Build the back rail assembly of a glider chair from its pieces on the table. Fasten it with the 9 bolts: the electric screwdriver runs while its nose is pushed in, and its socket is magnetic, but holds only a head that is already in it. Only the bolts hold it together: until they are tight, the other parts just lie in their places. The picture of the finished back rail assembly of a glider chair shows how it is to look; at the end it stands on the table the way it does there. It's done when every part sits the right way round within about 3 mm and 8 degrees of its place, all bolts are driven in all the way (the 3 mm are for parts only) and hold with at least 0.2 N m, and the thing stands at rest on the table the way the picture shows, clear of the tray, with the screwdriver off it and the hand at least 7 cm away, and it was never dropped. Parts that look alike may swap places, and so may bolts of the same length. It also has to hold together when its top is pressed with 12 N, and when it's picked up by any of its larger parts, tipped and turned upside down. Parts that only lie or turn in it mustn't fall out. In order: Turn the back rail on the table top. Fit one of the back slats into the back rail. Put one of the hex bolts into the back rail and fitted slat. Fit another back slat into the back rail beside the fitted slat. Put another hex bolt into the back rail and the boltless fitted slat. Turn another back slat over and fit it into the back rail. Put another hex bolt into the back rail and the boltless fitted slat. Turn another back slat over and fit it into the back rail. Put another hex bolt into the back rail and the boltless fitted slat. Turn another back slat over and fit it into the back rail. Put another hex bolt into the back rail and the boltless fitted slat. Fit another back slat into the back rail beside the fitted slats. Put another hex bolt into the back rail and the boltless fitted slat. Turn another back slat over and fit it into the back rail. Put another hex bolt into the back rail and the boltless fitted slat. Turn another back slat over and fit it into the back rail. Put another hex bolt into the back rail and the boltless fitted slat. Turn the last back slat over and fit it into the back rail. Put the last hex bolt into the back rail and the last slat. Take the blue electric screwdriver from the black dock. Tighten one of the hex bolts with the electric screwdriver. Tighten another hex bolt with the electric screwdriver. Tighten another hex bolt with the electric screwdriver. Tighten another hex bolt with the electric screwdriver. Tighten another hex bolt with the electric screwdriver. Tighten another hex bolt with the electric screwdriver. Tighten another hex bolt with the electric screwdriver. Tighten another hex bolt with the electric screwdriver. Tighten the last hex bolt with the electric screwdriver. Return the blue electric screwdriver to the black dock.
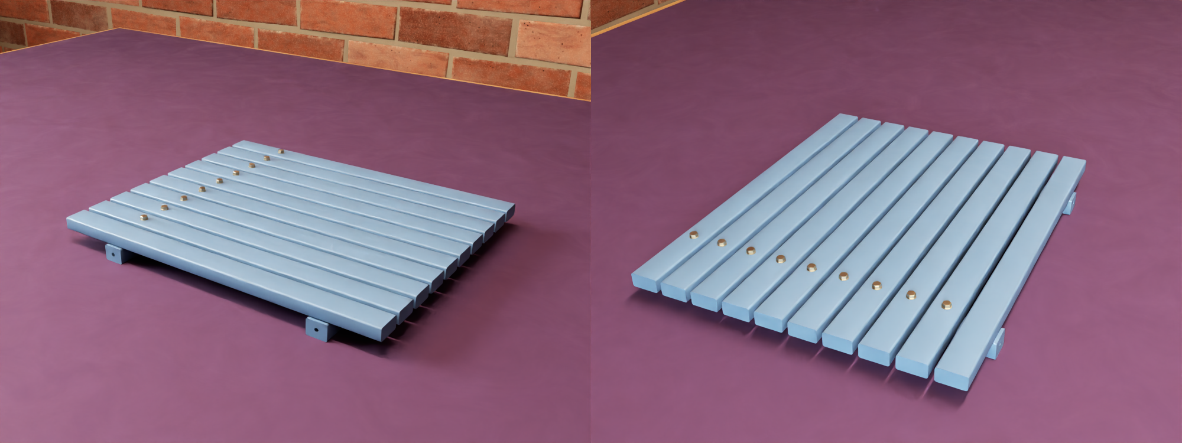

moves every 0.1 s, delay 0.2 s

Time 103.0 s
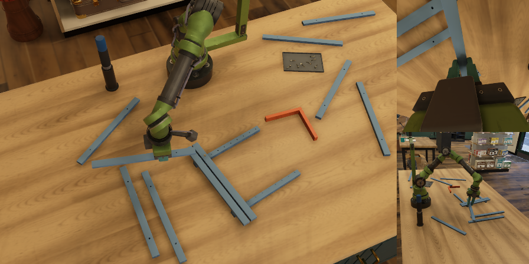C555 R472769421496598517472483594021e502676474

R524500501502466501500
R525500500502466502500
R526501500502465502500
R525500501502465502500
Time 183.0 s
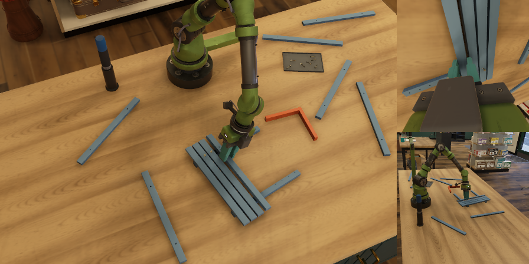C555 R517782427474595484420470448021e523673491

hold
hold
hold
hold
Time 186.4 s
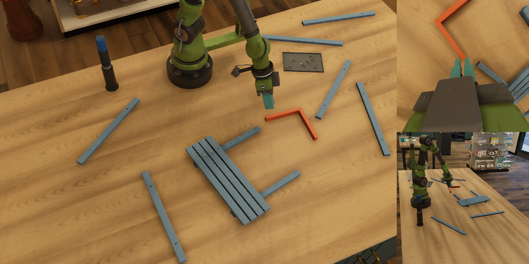C555 R559773474530594483494484401011e502659514

R535499539505475493500
R534500540506475493500
R533501540507475493500e514507482
R535501539507475494500
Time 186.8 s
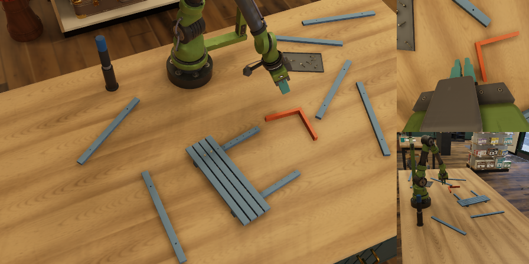C555 R573773492542591504531489405011e504660509

R537500539507474495500
R536501539508474495500
R536502539508475496500
R535503538508476497500
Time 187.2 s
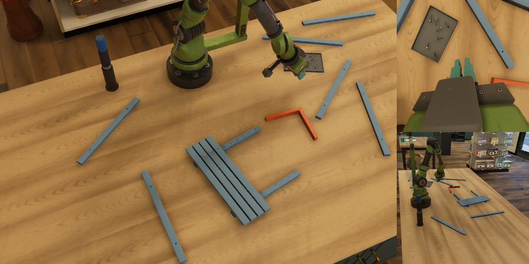C555 R589773509542585530564495424011e514665500

R532505537508477497500
R526509530507481498500
R520511522505486499500
R512510512503492499500
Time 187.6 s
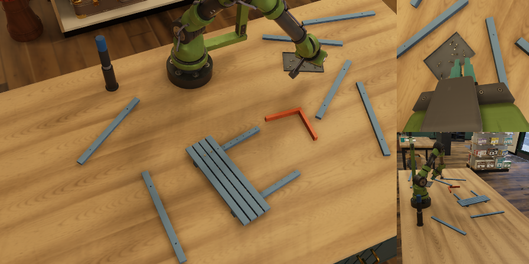C555 R603776525531579552586499450011e529676492

R505507505501496500500
R501504502
R500502500
hold
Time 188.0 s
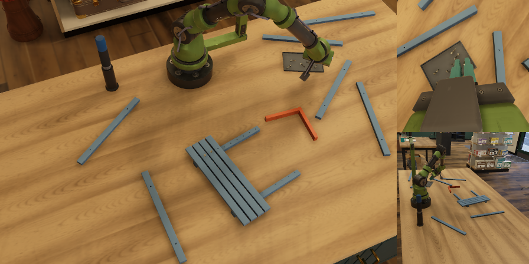C555 R606779529526578557591500458011e534681491

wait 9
R500501500
R500506500
R501512501
R500514501
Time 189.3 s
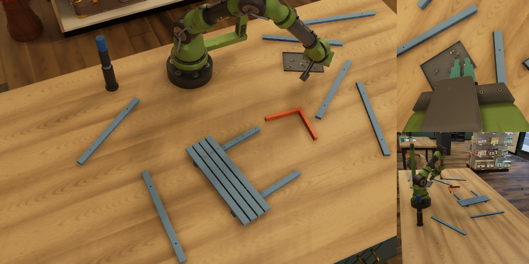C555 R606779529527578557590500457011e534682490

R500513501
R500509501
R500505500
R500502500
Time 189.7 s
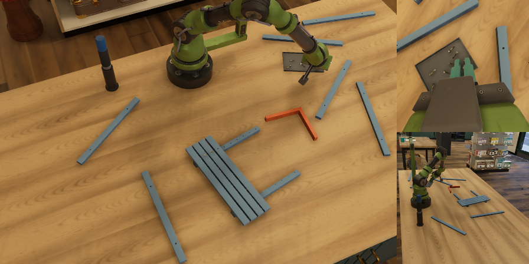C555 R606785529527578557590500457011e537685489

hold
R500501500500500500496
hold
hold
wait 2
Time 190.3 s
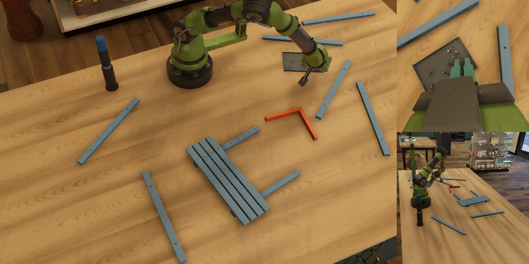C555 R606786529527578557590500457009e537685488

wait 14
R500500500
R500496500
R499490500
R497484498499501500500
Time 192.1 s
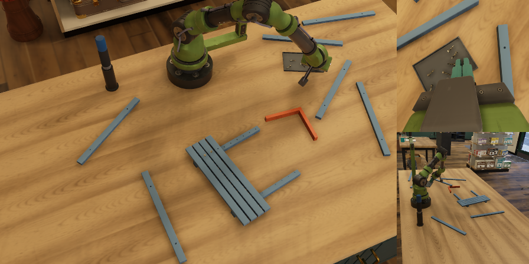C555 R606785529527578557590500457006e537685489

R494481492497501501500
R488482484495502503500e485478516
R481485476492504505500
R473489470489505506500
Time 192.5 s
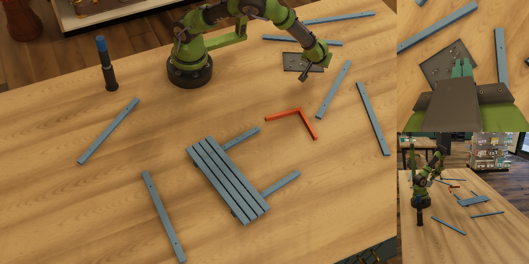C555 R604778527527580554590500456006e531678493

R467494465486505507500
R464496462486506508500
R464497461486506509500
R465497461486506510500
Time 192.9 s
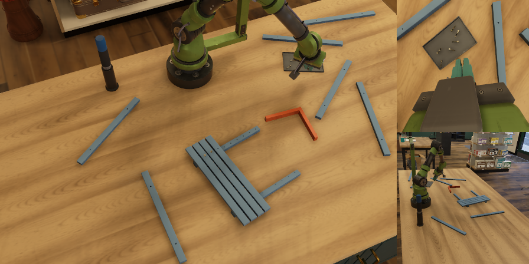C555 R591774513522590537586499449006e521668501

R465498461486506510500
R464499460486506510500
R464499460487506511500
R464500461487506511500
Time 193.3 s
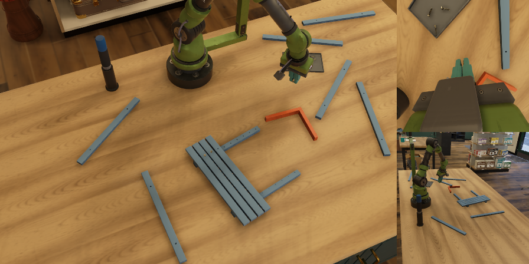C555 R575773495512598515581499441006e514663507

R465500461487506511500
R466501462487506512500
R467501462487506512500
R466501461488506512500
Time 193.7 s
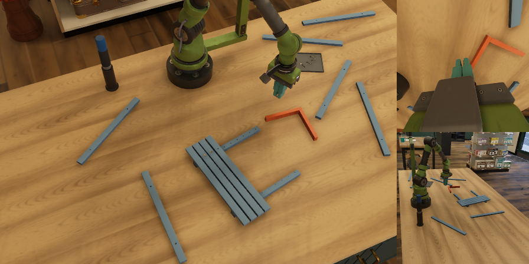C555 R560772478496600495575500433006e512662509

R465502461488506512500
R465502461488506513500
R465502461488506513500
R466502461489506513500e517509493
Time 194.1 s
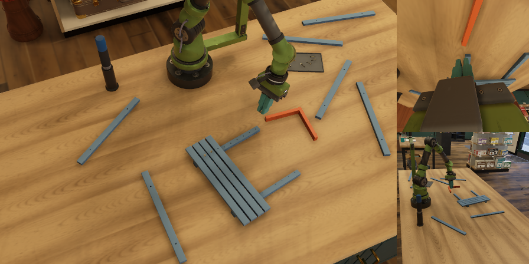C555 R544773461477595479568500427006e515664507

R466502461489506513500
R467502462490506513500
R469504465491505512500
R474507470492504511500
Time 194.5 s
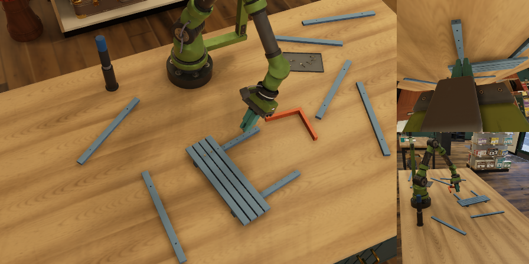C555 R529774444457584467560500420006e523668502

R481508477494503508500
R488507486496502505500
R494505493
hold
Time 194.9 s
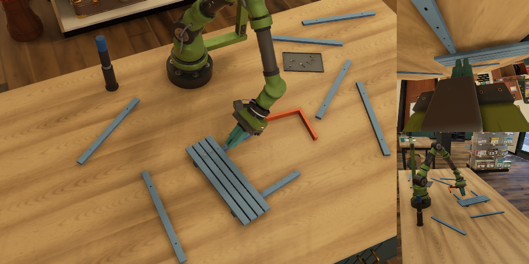C555 R519777432443573462555500417006e530675497

R500501500
hold
hold
hold
hold
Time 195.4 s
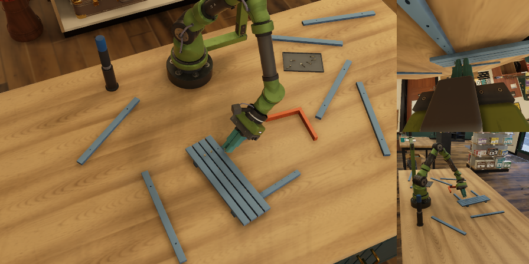C555 R518778431442572462555500417006e530675497

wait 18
R498500502
R496501504501501500500
R493502507502501500500
R490503511502500500500
R490503510502500500500
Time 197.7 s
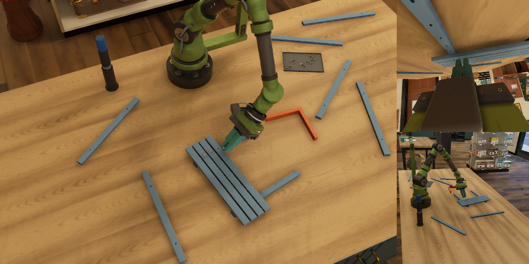C555 R516778433442573463555501416006e529674497

R492502507502500500500
R495502505
hold
R500501500
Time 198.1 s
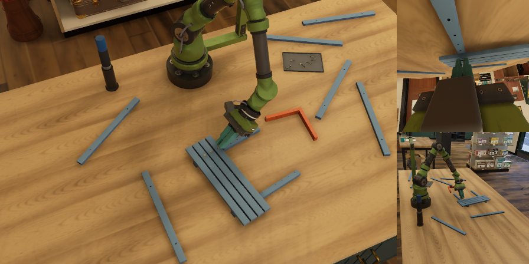C555 R512779436442574465555503416006e528673498

R500502500
R500502500
R500502500
hold
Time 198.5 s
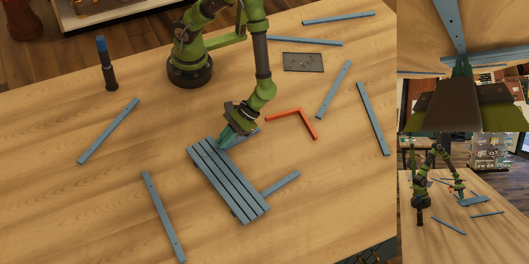C555 R512780436442574465555503416006e528674497

R501502500
R501502500
R500502500
hold
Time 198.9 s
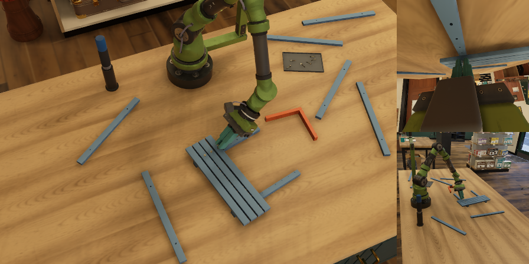C555 R513781436442574465555503416006e529674497

hold
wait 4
R500501500
R500501500500500500506
hold
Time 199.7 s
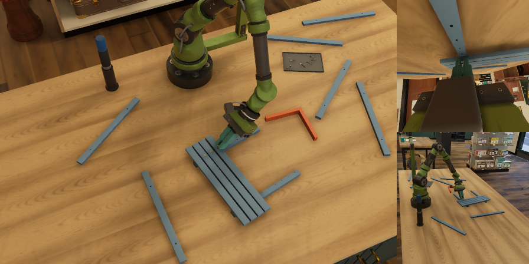C555 R512781436442574465555503416006e529674497

hold
hold
hold
hold
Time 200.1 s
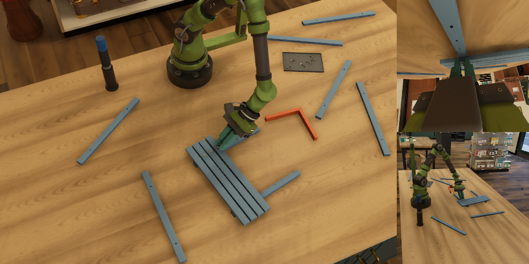C555 R512781436442574465555503416012e529674497

hold
hold
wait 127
R500497500
R500493500500500500526
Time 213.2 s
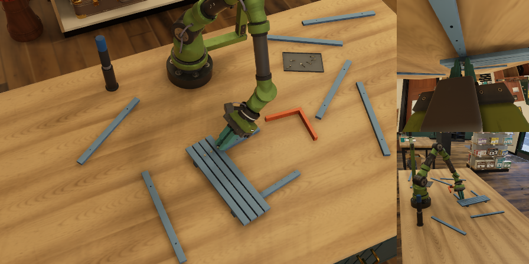C555 R513781436442574465555503416012e529674497

R496489499501503499500
R491486497502507498500
R483485493503514495500
R476485490503521492500
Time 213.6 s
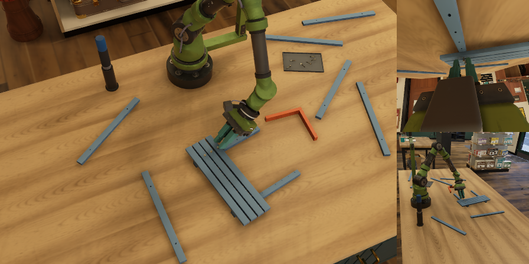C555 R511777436442575469550504414031e525672497

R470489489503526489500
R466494488503529488500
R464497486501531487500
R465498486500531487500
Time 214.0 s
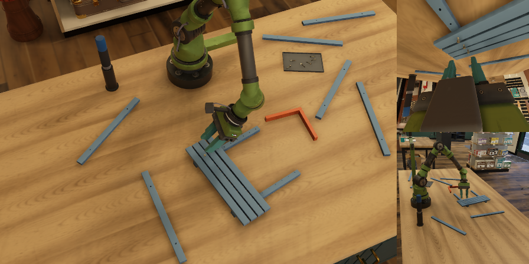C555 R498772431447585495515503401038e516670490

R465499486498531487500
R464500486496531487500
R464500486494531488500
R464500486493531488500
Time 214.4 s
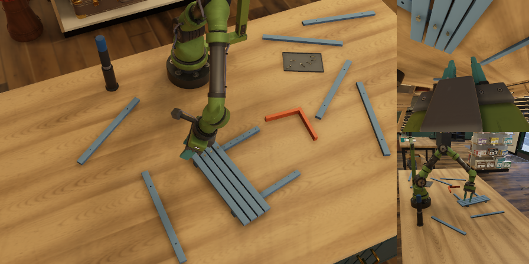C555 R482771424468594513467502406038e505672480

R463501486492531489500
R462503487491531491500e479506489
R466506488490529493500
R471509489490526494500
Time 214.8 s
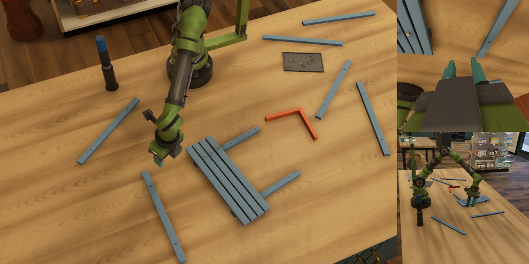C555 R465772418491599511427501432038e494675474

R478512491492520496500
R486515494495513498500
R493513497497506499500
R497510499499502500500
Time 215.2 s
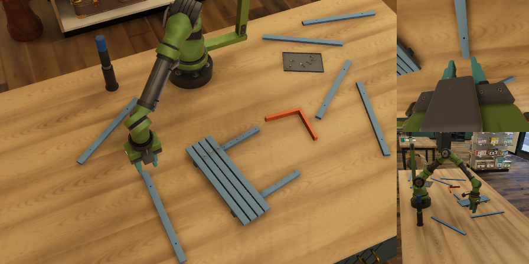C555 R455777414500600501409500458038e488678471

R500506500
hold
hold
hold
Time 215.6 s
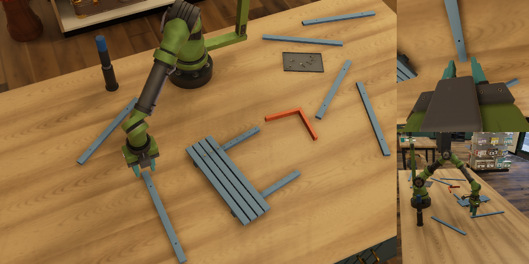C555 R455780414500600500409500460038e487679470

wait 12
R500501500
R500505500
R500509500
R500513500
R500516500
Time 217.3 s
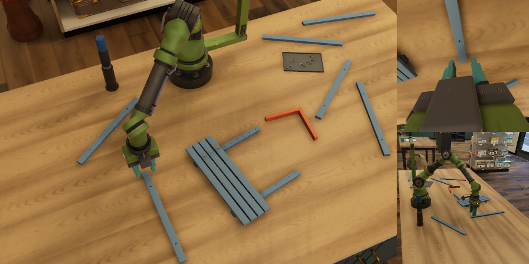C555 R455781414500600500409500459038e487680469

R500514500
R500510500
R500505500
hold
